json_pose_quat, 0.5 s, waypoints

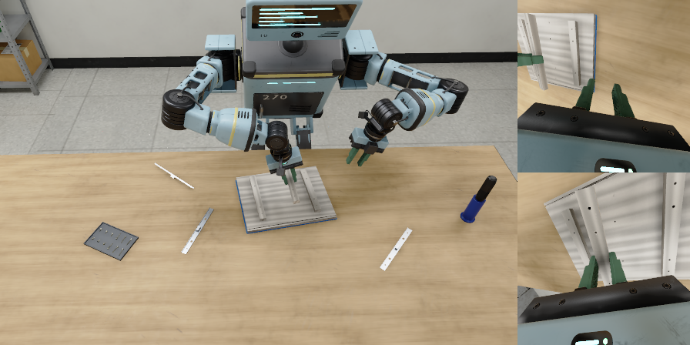R 437 -17 856, 0 26 -97, 11 -96 -26, 21. L 418 200 918, 1 -29 -96, 1 96 -29, 32. Base. Camera 1352 -167 1871, -68 3 -73, 4 100 0
{"right": {"position": [0.437, -0.017, 0.856], "rotation": [0.129, -0.990, -0.053, -0.008], "gripper": 0.021}, "left": {"position": [0.418, 0.200, 0.918], "rotation": [0.004, 0.002, 0.989, -0.148], "gripper": 0.032}, "base": [0.000, 0.000, 0.000]}

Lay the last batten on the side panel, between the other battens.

{"right": {"position": [0.435, -0.010, 0.820], "rotation": [-0.001, -0.997, -0.078, -0.003], "gripper": 0.000}, "left": {"position": [0.422, 0.293, 0.916], "rotation": [0.002, 0.003, 1.000, -0.007]}}
